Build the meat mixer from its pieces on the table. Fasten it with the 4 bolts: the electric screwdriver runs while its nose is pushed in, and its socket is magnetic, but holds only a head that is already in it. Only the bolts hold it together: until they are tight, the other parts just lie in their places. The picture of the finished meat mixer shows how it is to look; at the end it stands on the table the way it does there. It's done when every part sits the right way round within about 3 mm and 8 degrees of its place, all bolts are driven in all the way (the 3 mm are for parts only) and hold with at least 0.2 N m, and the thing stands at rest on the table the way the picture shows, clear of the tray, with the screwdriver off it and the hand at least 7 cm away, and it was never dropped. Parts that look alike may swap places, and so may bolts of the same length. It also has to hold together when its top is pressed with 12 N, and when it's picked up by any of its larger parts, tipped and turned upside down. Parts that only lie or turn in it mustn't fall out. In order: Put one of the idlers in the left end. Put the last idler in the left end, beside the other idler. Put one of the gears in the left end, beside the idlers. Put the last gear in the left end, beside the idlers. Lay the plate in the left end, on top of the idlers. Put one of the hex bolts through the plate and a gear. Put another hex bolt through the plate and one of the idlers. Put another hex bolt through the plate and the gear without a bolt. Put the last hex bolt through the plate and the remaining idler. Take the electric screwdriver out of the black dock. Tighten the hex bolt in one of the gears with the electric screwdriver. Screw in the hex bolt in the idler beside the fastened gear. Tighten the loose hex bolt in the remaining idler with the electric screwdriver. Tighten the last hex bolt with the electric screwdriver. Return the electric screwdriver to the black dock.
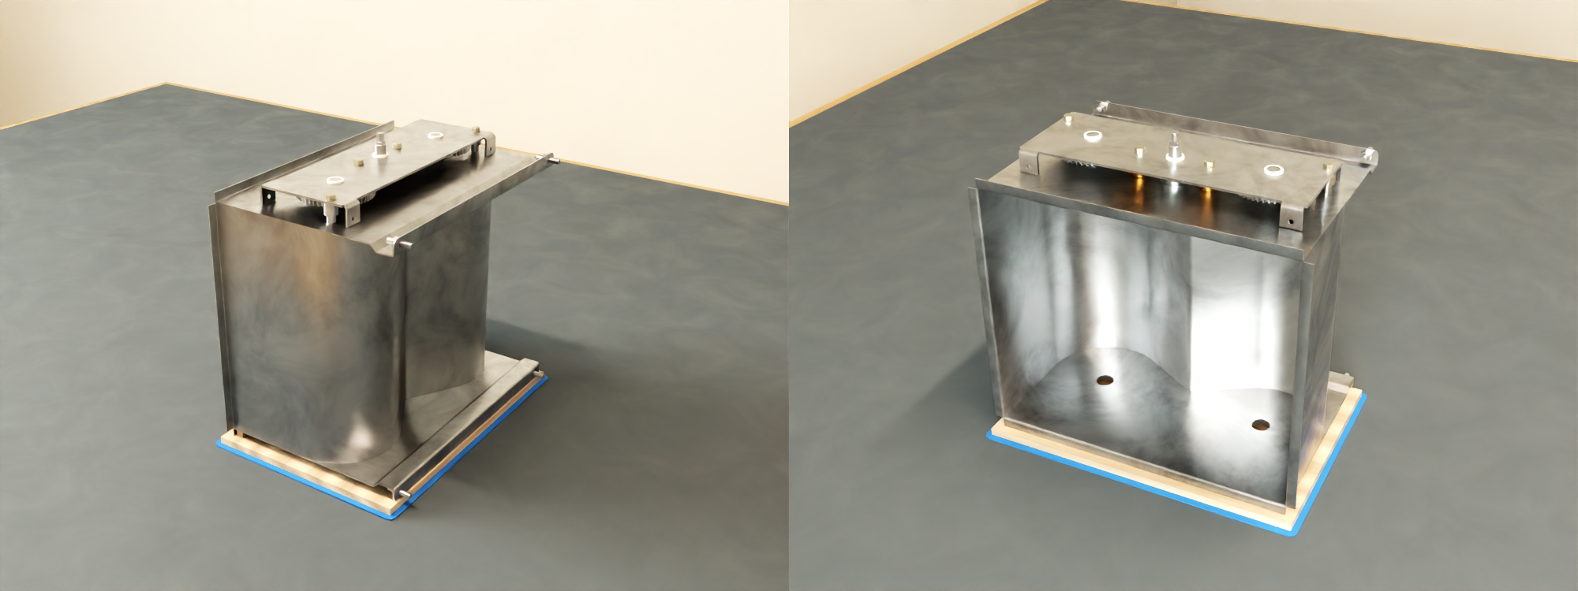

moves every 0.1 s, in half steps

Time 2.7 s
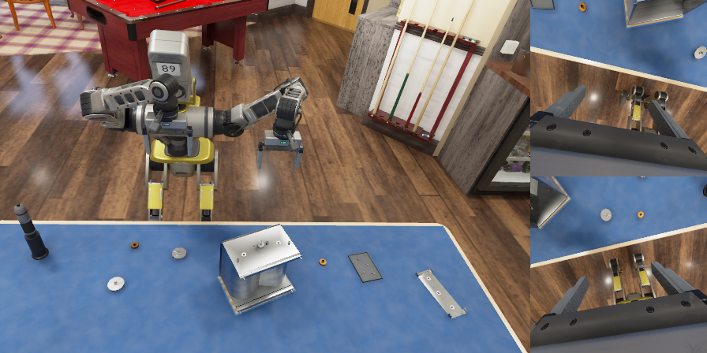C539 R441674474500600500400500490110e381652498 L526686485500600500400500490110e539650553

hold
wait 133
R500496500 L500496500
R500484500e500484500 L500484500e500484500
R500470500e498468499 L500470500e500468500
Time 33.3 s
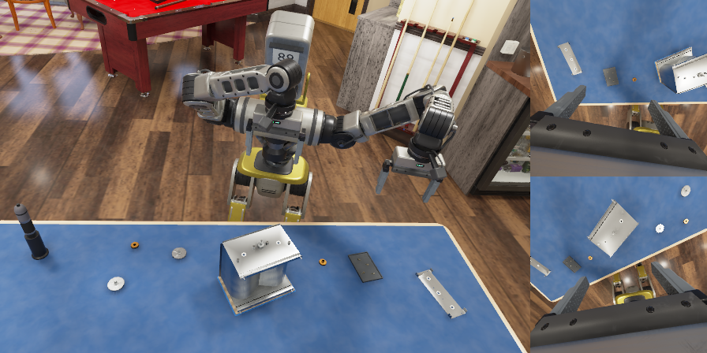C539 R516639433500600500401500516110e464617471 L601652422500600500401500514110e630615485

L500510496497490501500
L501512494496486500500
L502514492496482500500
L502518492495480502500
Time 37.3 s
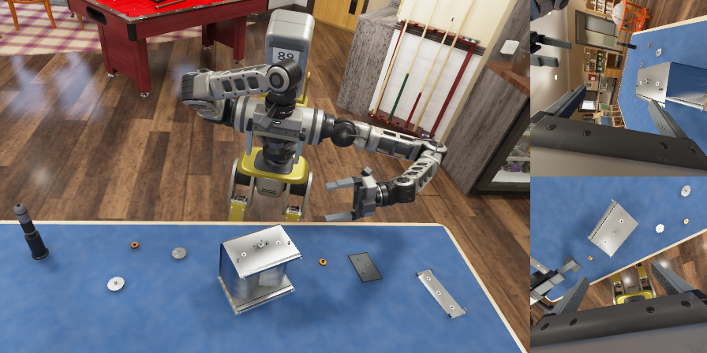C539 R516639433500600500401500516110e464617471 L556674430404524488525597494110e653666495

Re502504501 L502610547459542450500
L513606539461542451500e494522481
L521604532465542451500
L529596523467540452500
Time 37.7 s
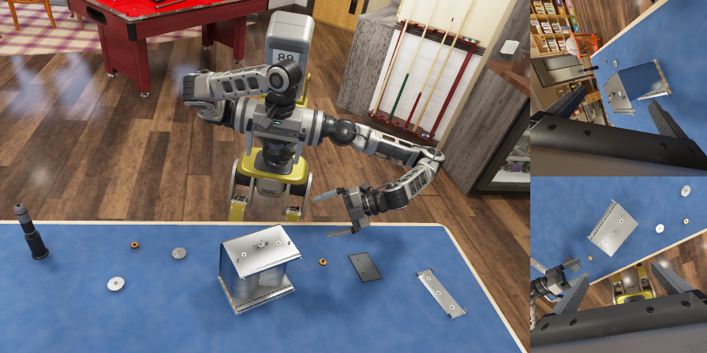C539 R516639433500600500401500516110e464618471 L559696438417556506549576457110e651671491

L534592517470538454500
L540584510474536456500e492514482
L543576505476534457500
L544566499477532458500
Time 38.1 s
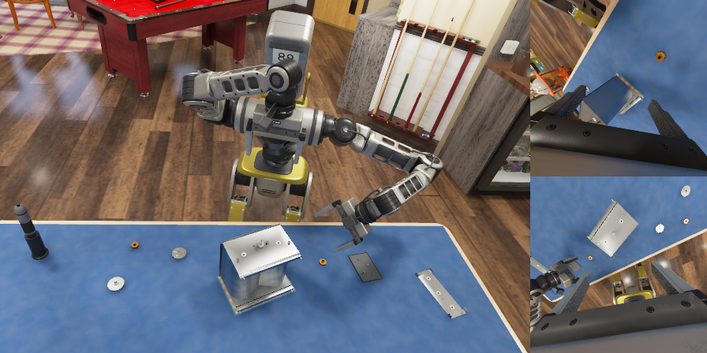C539 R516639433500600500401500516110e464617471 L568714440442580511554549431110e649675487

L544556495481530460500
L546548491482528463500
L544540490483524465500
L541534488486522467500
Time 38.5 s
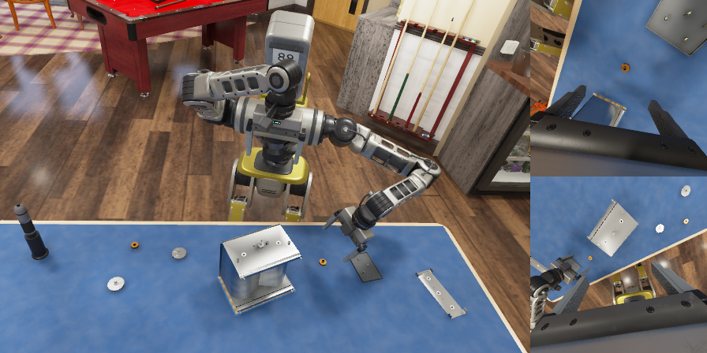C539 R516639433500600500401500516110e464617471 L577724438467594508548524416110e647678484

L539526487488520468500
L535520485490518472500e494502485
L533516486490514476500
L528512486491512479500
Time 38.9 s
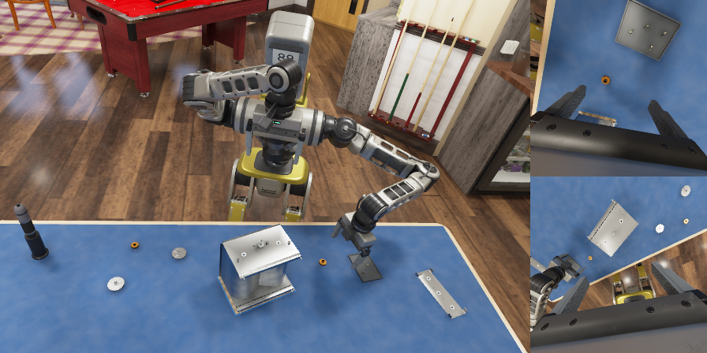C539 R516639433500600500401500516110e464618471 L585728435487599504541509409110e646679481

L524508490493510480500
L518506492495508484500
L516504493495506488500
L513502493498504492500
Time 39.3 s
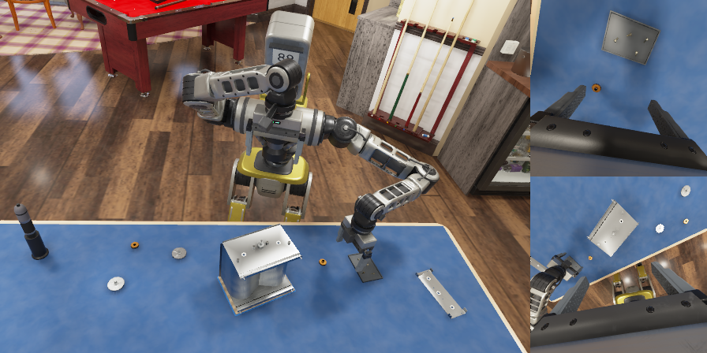C539 R516639433500600500401500516110e464618471 L588729433498600500536501407110e645680479

L507500495498504495500
L503500499499502497500
hold
hold
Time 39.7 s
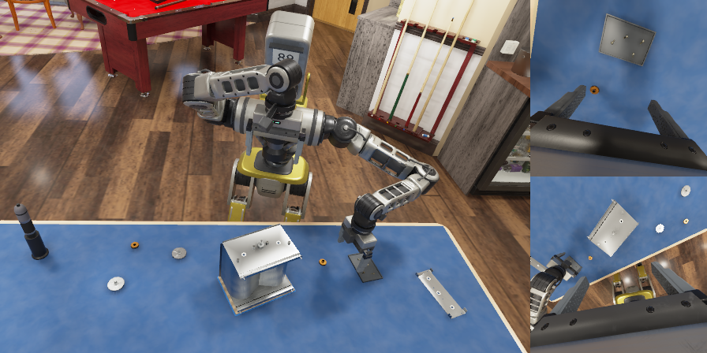C539 R516639433500600500401500516110e464618471 L589729433500600500535500406110e645680479

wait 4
L500502500500500500460
L500510500500500500460
L500520500500500500460
L499538497500500500466
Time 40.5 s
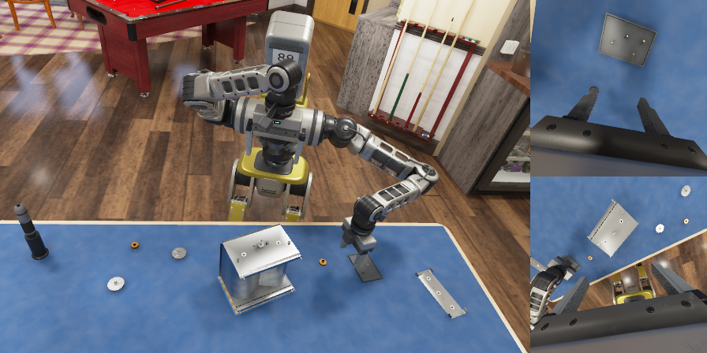C539 R516639433500600500401500516110e464618471 L589731433500600500535500406070e645681479

L498554499
L498564499
L498564499
L500552500
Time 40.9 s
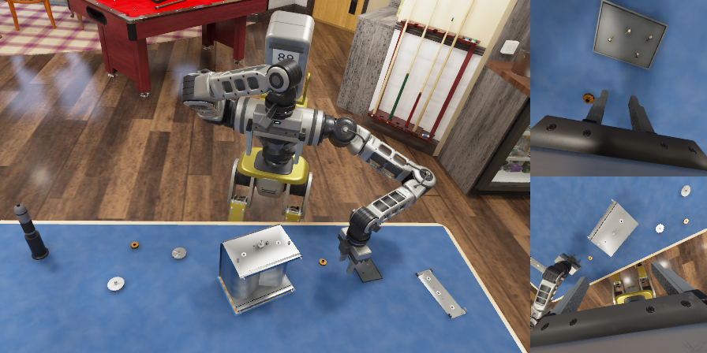C539 R516639433500600500401500516110e464618471 L589744433500600500535500406037e644685479

L500534500
L499518502
L500506500
hold
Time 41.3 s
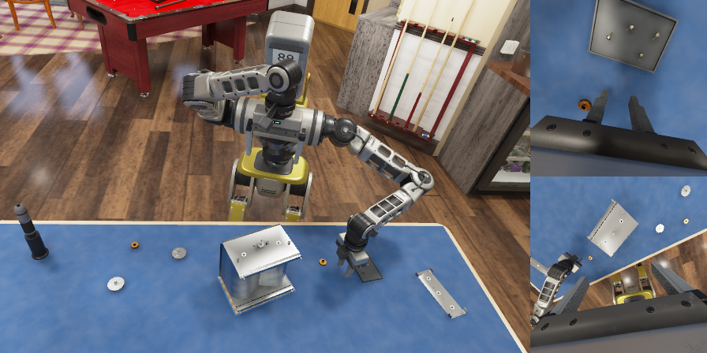C539 R516639433500600500401500516110e464618471 L589749433500600500535500406037e643686480

hold
hold
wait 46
L497500501500504500500
L493500505500510500500
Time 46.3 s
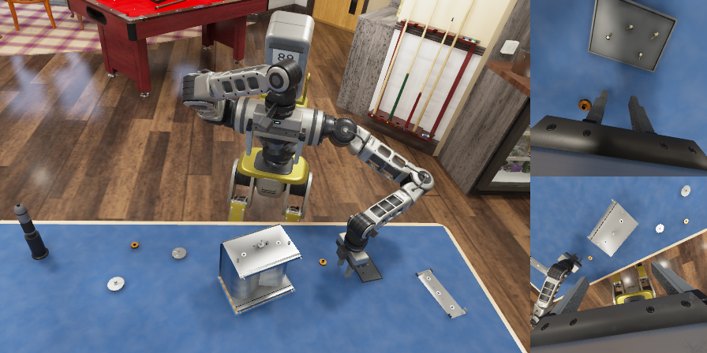C539 R516639433500600500401500516110e464618471 L589749433500600500533500406037e643686480

L485500510500522500500
L477500517500536500500
L470500522500546500500
L466502525500552500500
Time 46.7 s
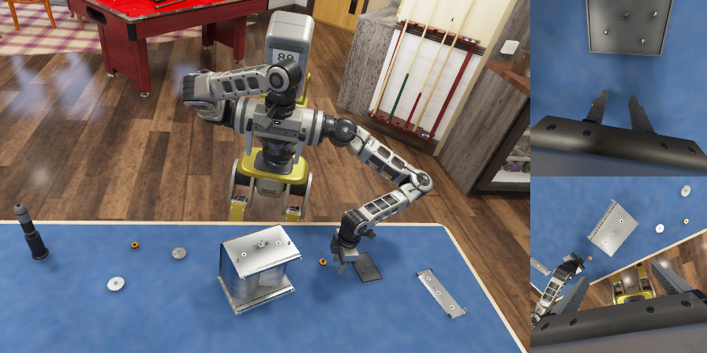C539 R516639433500600500401500516110e464618471 L583749437500600500506500400037e642687479

L464502524500552500500
L464502524500550500500
L468506521500542500500
L474512518500528500500
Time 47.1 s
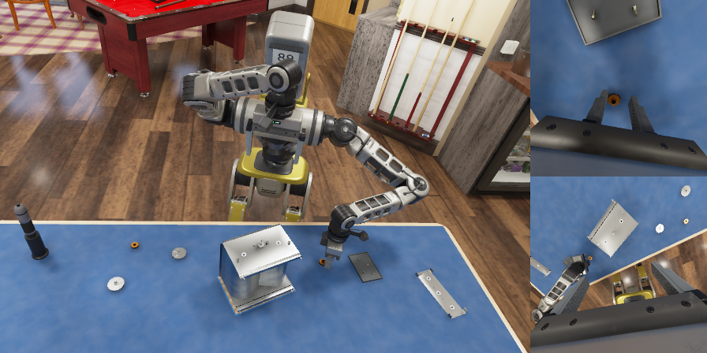C539 R516639433500600500401500516110e464618471 L576750442500600500473500404037e640690476

L481516514501514498500
L488518509500506500500
L493518505
L496514503
